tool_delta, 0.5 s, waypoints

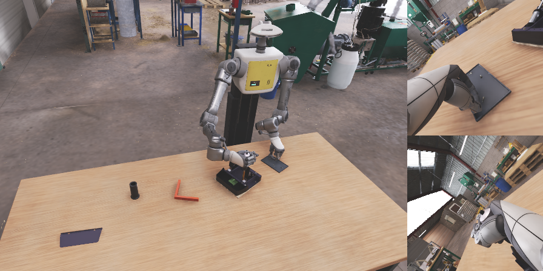R 319 897 1089, 94 -2 35, 35 -3 -94, 0, tips 22 61 116, 21 38 76, 6 37 76, -10 34 69. L 495 1125 1325, -7 100 -4, -50 0 87, 0, tips 19 -45 122, 20 -57 123, 7 -48 72, -11 -45 64. Base. Camera 1892, 2 58 81, 100 -4 0

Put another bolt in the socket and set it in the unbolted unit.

R501500500500499500500t501507496i501508484m501509488r499510490 L501500490500500501500t500496499i501504498m500500498r500499498 B500500500
